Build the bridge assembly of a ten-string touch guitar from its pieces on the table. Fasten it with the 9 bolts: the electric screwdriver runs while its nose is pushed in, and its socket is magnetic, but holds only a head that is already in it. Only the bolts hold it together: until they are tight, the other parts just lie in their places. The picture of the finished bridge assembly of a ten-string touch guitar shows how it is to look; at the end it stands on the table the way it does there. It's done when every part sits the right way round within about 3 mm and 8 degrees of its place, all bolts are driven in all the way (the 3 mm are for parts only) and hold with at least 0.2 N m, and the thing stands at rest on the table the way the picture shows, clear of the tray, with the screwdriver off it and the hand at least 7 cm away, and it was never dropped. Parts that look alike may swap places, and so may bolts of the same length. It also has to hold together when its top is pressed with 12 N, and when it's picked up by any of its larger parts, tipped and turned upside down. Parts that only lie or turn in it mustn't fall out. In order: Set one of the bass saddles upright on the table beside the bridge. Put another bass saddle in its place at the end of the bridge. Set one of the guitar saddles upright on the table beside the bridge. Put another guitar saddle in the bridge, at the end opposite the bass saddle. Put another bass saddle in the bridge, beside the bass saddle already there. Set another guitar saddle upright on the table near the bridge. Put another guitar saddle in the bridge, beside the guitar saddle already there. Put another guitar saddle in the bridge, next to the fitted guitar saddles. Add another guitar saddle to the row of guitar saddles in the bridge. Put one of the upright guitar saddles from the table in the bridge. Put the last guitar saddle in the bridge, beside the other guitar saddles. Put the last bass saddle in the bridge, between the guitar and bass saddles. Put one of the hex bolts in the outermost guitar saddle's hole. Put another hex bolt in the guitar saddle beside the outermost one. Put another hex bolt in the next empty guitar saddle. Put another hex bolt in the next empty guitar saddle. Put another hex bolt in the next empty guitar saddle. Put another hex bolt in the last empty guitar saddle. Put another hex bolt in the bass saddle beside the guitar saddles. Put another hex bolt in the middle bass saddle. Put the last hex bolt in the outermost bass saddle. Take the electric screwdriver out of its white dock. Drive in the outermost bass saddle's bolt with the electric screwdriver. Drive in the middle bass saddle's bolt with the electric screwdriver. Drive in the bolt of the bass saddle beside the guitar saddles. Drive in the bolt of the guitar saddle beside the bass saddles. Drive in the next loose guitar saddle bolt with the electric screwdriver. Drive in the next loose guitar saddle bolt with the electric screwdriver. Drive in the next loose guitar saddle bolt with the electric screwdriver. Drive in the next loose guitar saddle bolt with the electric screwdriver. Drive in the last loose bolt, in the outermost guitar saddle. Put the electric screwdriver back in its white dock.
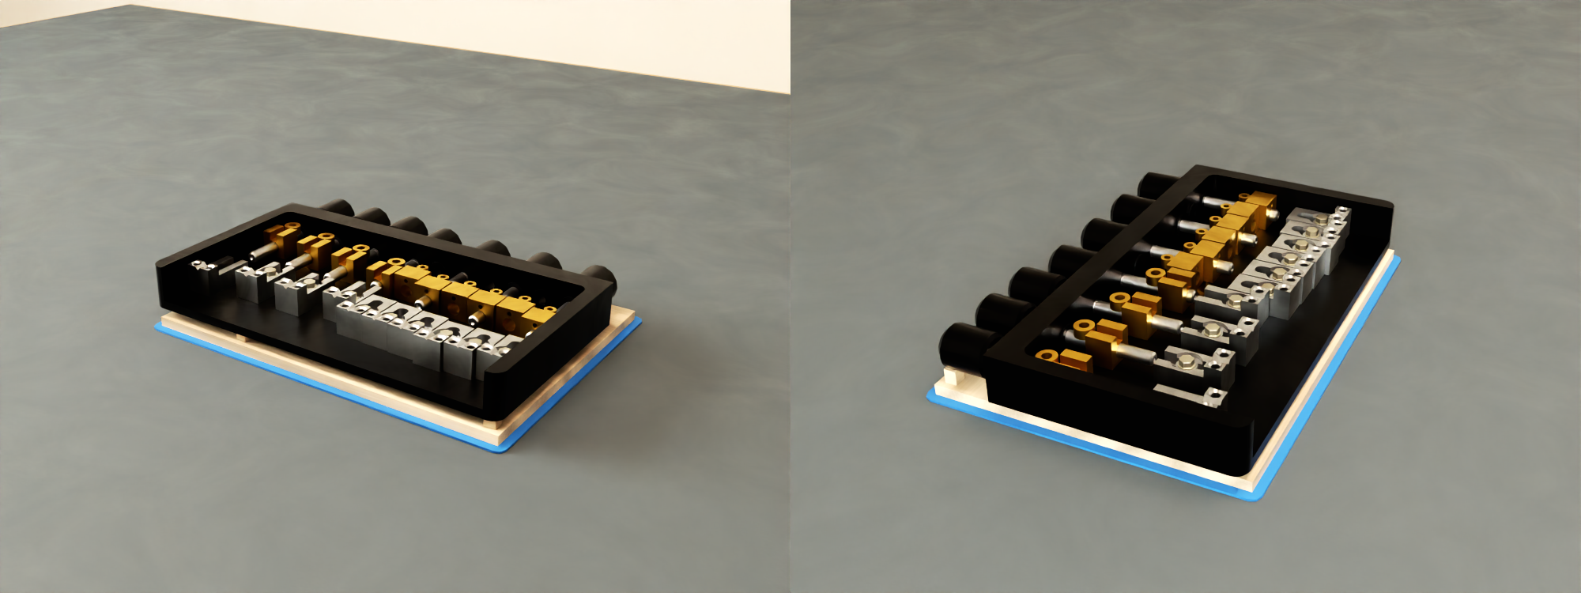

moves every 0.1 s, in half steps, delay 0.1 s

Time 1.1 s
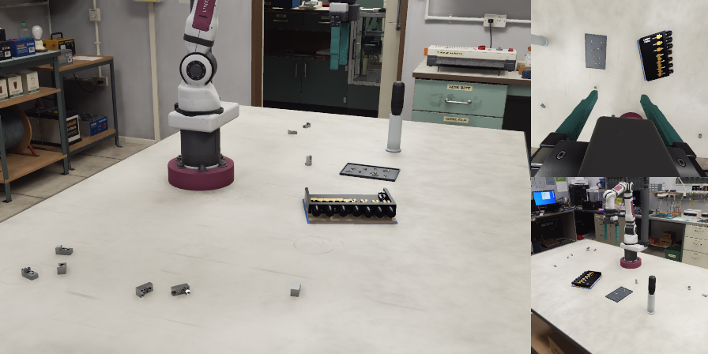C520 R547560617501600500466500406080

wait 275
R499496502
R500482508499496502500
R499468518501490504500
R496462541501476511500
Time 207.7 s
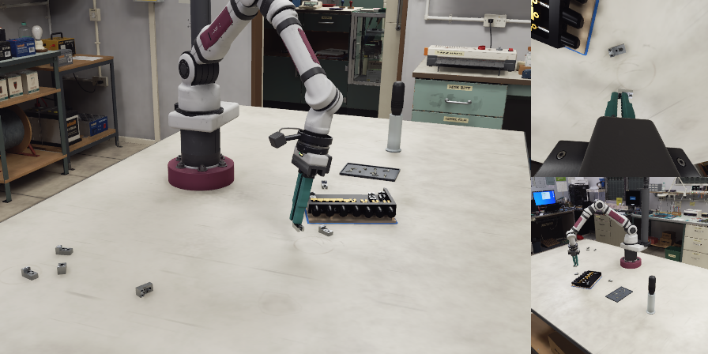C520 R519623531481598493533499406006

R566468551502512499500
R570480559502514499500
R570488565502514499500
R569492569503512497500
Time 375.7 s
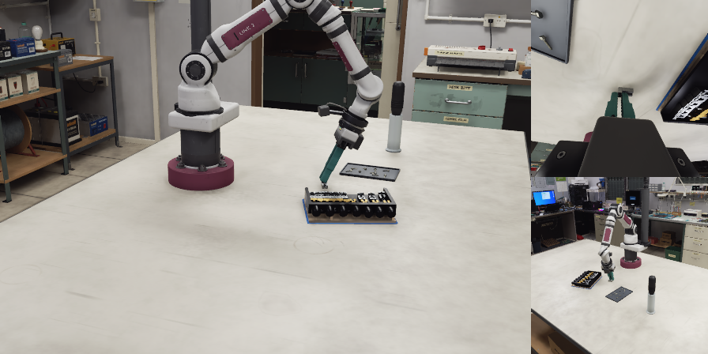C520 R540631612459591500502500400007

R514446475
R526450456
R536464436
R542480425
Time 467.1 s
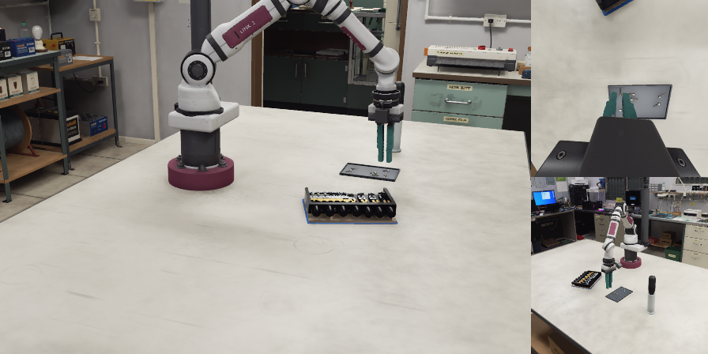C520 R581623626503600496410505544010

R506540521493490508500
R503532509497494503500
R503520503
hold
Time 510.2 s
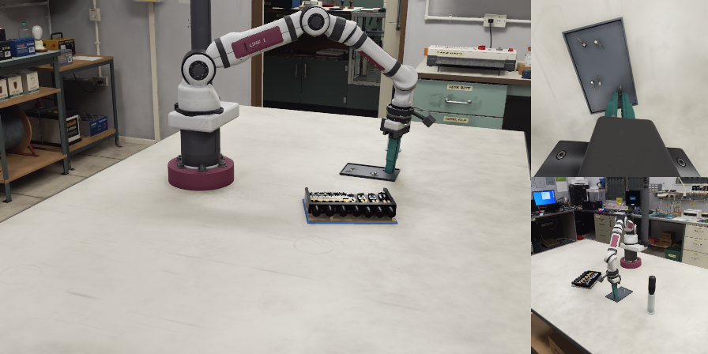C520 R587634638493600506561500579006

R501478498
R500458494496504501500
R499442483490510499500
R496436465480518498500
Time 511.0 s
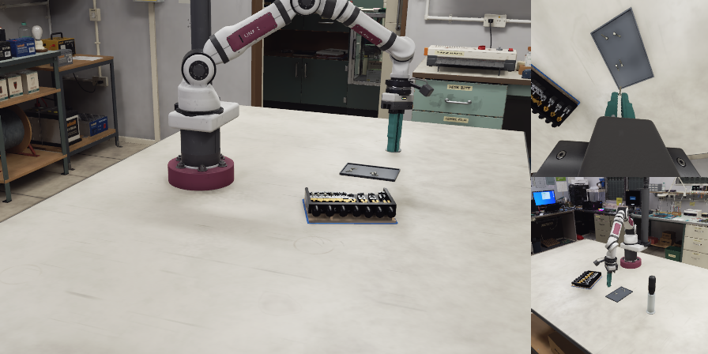C520 R585615625496598482579514559006

R471480416449544495500
R467486417448544493500
R465490416448544493500
R462494418445542494500
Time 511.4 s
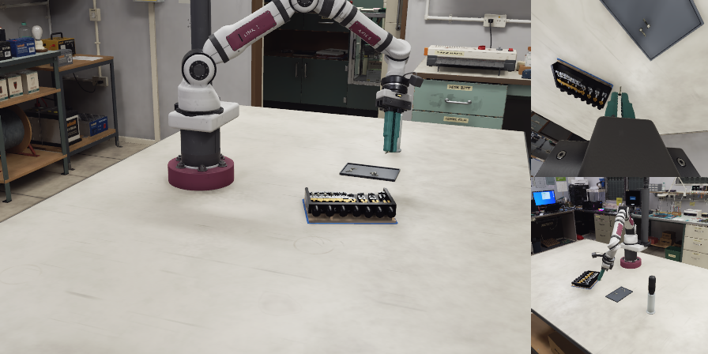C520 R579611607489587451594525523006

R458498418445542494500
R455500422445540494500
R454504423444538493500
R452510429443536495500
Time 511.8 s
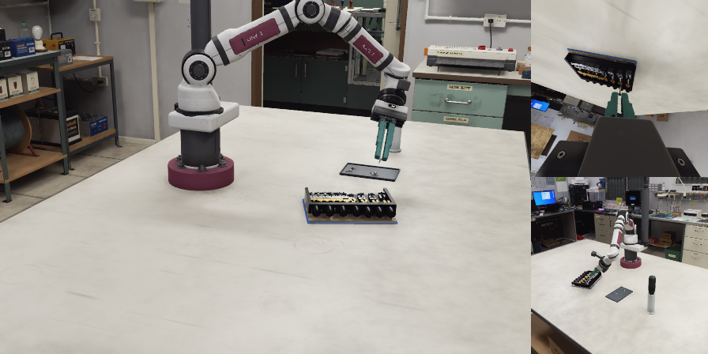C520 R570610590475564427597521485006

R453514436447532496500
R456518445451528496500
R463522455457522497500
R471524464467516498500
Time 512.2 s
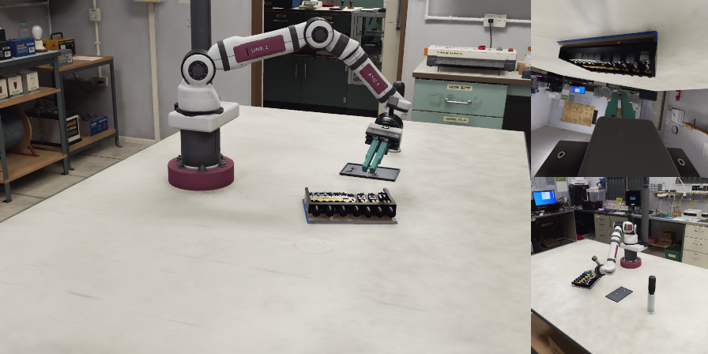C520 R561613577458536416590507458006

R482526478479510500500
R489524488487504500500
hold
hold
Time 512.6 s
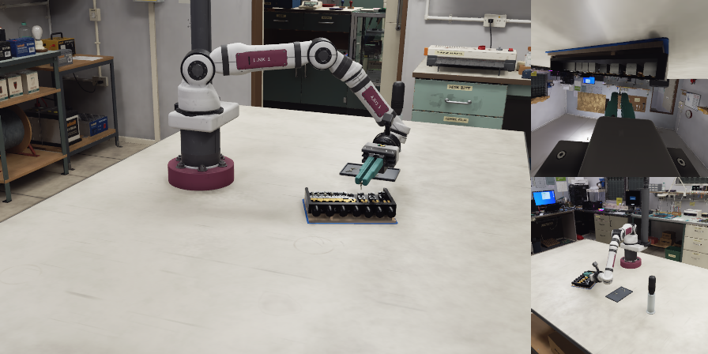C520 R557618572453523415588500452006

hold
hold
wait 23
R497504503
R481514513
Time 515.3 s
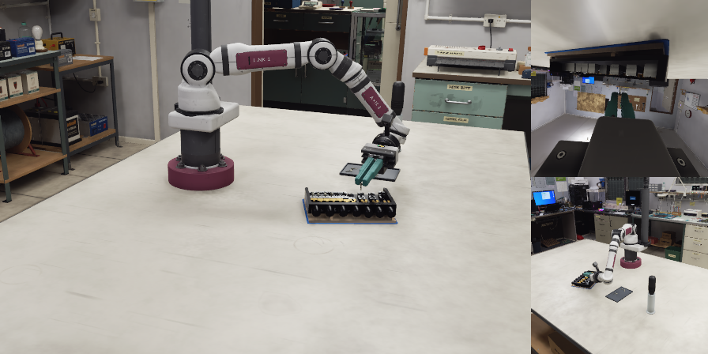C520 R557618572453524415588500452006

R457524525
R440528532
R443522529
R466512517
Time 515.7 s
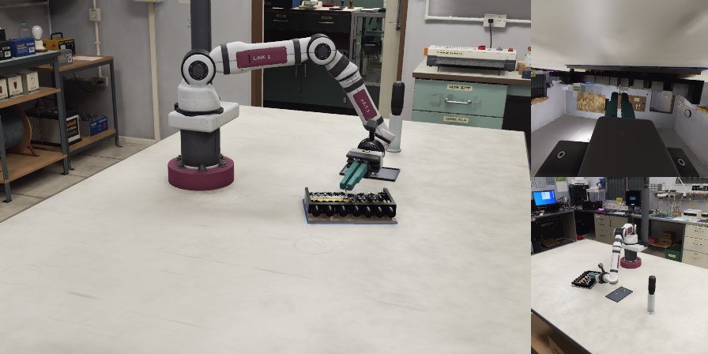C520 R548624577454523414588500453006

R488504507
hold
hold
hold
hold
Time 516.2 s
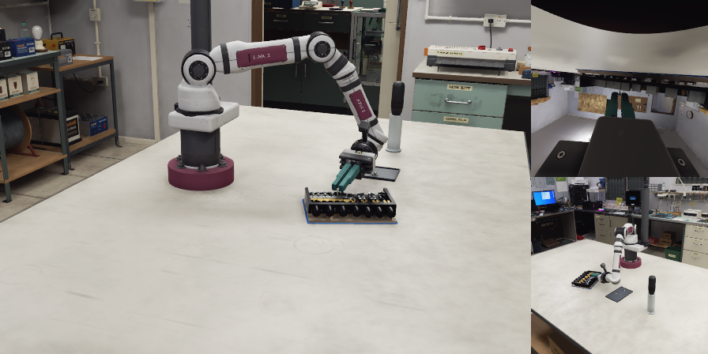C520 R545624579453524415588500452006

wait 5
R500500500502500499500
R500500500504500499500
hold
hold
hold
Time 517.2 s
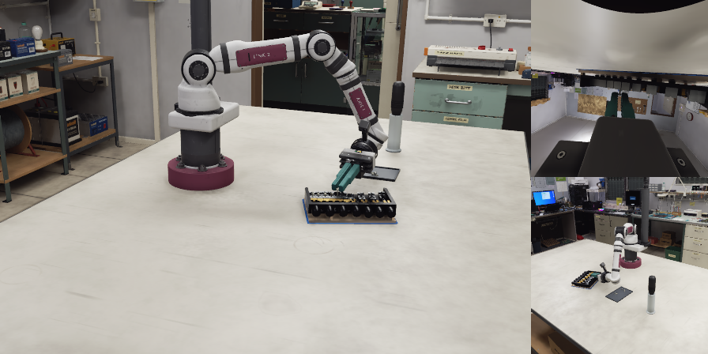C520 R545624579453525415588501452006

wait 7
R500506500
R500510500
R500508500
hold
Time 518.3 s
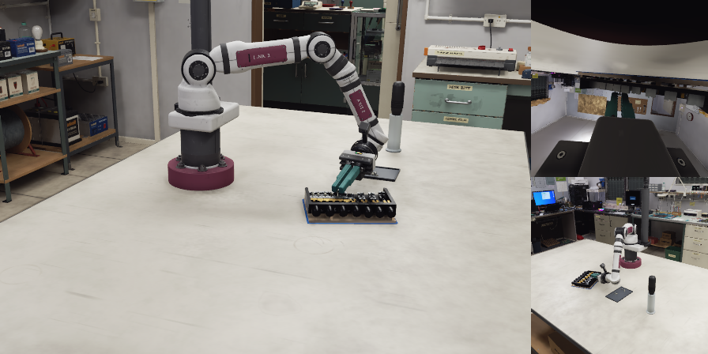C520 R545626579453525415588501452006

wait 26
R500500500500500500514
R500500500500500500504
hold
hold
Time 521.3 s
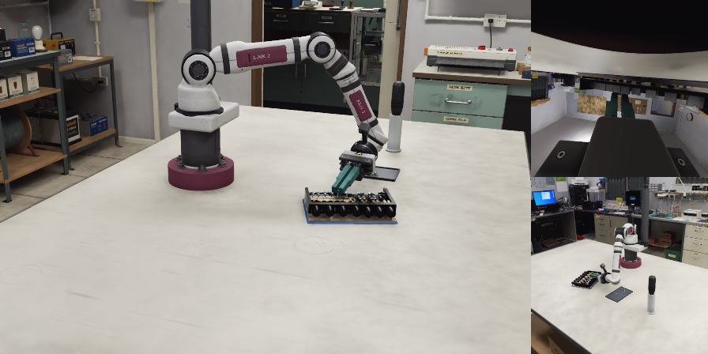C520 R545626579453525415588501452009

hold
hold
hold
R501492502
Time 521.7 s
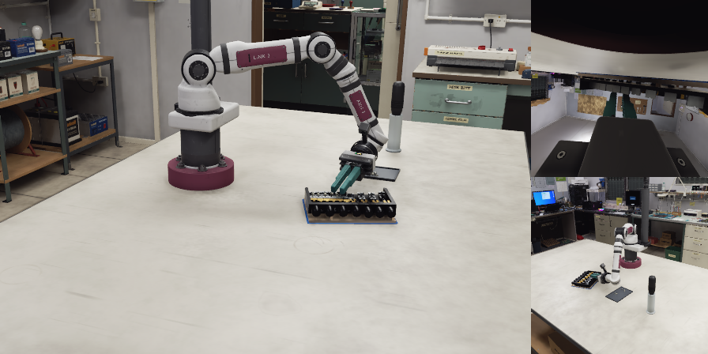C520 R545626579453525415588501452010

R505478510501500498500
R514468523505498485500
R524466537512496466500
R531470551519496451500
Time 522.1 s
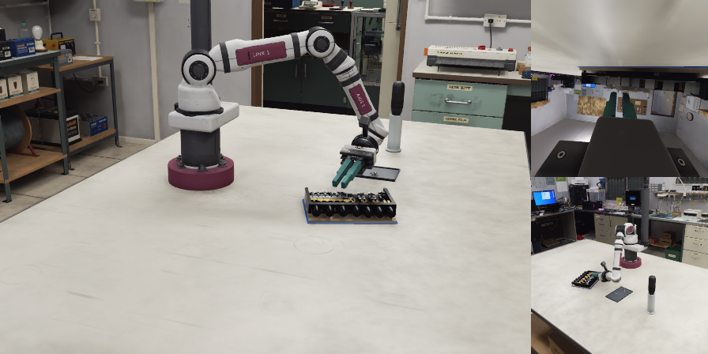C520 R546622581455529415588497453010

R535478563524496442500
R536486574530500442500
R536490580536502444500
R535494584541506448500
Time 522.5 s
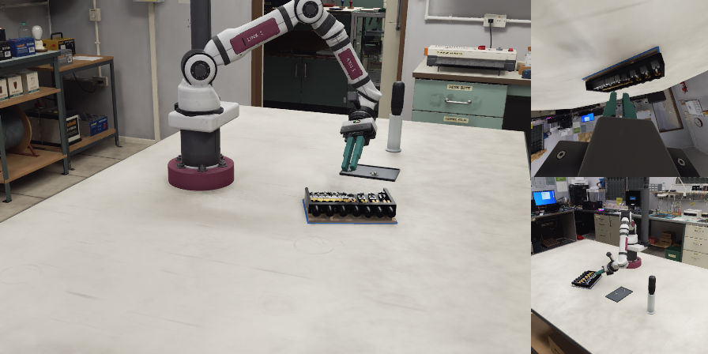C520 R553617594475557422583471452010

R532500589546510451504
R529504592549514456500
R525506595553516464500
R520512594557518471497
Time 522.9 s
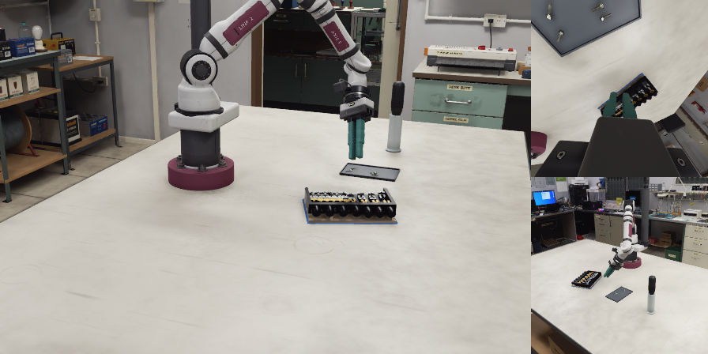C520 R560616613497584445567461437014

R513520594559520478500
R509528586555520485500
R505534579550518492500
R503538559540516498500
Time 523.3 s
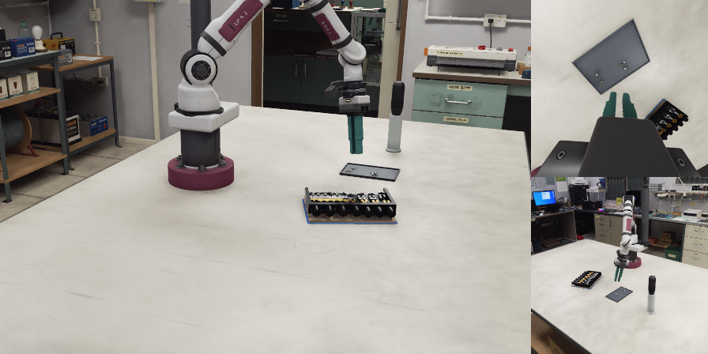C520 R563620633508598481551480416011

R500542540529512500500
R499540523518506501500
R497534511510504501500
R497524503
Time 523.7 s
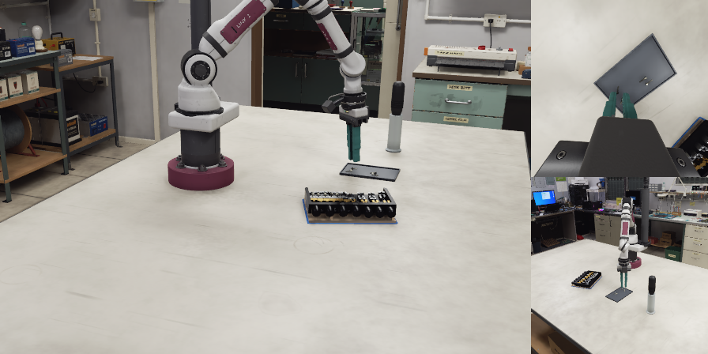C520 R563628643508600502543498410011

hold
R500502500
hold
hold
hold
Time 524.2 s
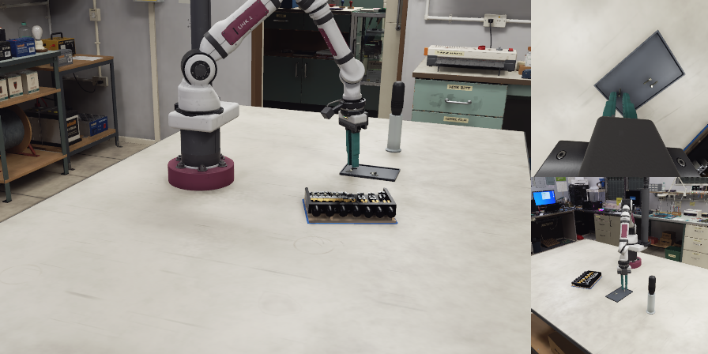C520 R563631643508600504542500409011

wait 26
R500504500500502500500
R500506500500506500500
R500508500500508500500
R500510500
R500508500500502500500
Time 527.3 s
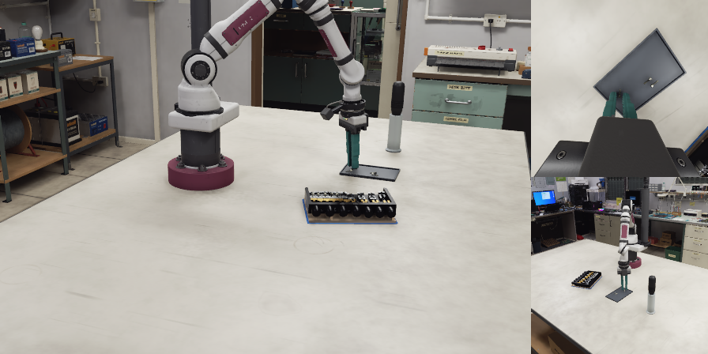C520 R563632643508600503539500408011

R500506500
hold
R500502500
R500500500500500500489
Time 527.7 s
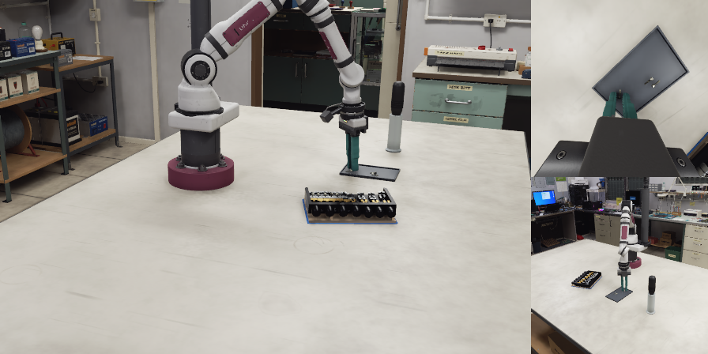C520 R563634643508600503538500407011

hold
hold
hold
hold
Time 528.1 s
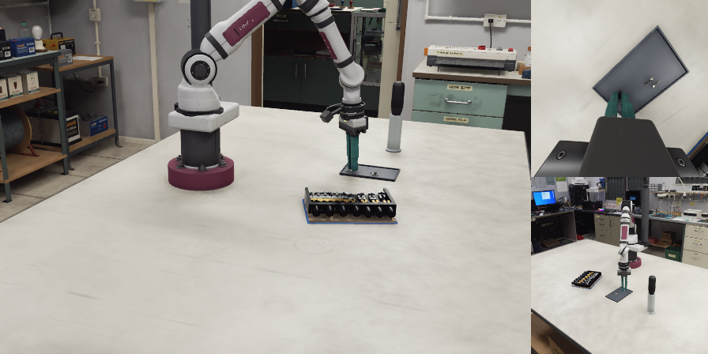C520 R563634643508600503538500408006

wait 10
R504500499
R512496495
R514496494
R514500494
R511504497
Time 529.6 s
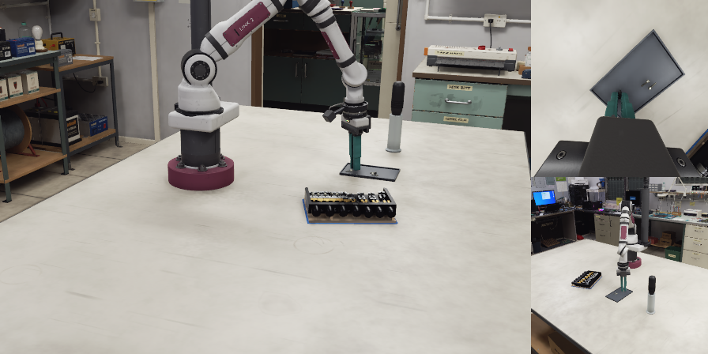C520 R565633642508600503538500407006

R504502499501500498500
R502500501501500498514
R500500500500500500505
hold
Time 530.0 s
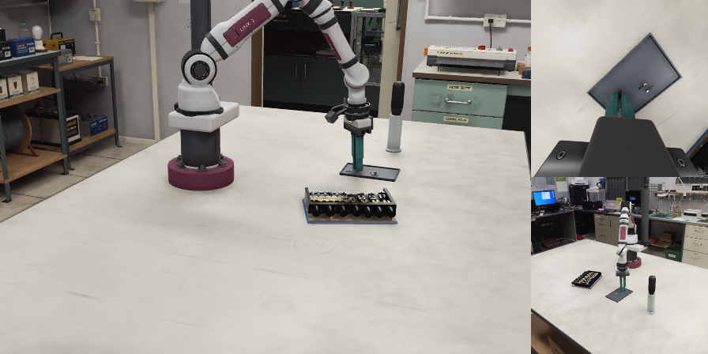C520 R566634642508600504538500407006

hold
R500496500
R500490500
R496488499
